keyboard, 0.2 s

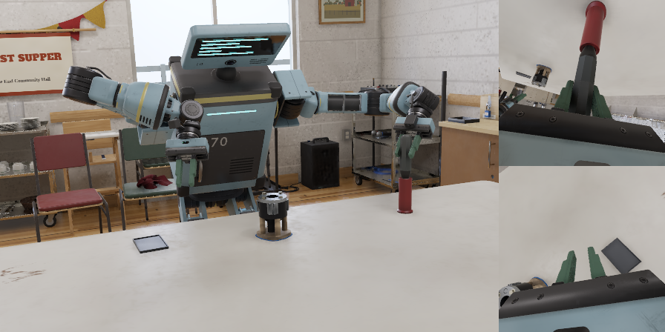R -186 310 1363, -5 78 -63, -99 2 10, 23. L 458 299 1568, -45 70 -55, 78 1 -63, 32. Base. Camera 1247, -1 20 98, 100 5 0

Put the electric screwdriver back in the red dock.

L> d1 f5 x32
